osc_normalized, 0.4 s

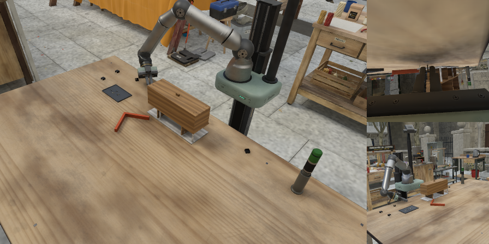R 432 -309 780, 44 77 -47, -87 50 0, 6. Base. Camera 1252 696 1620, -57 -51 -65, -70 71 6

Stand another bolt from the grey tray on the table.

[0.000, 0.000, -0.026, 0.000, 0.000, 0.000, 0.87, 0.000, 0.000, 0.000]
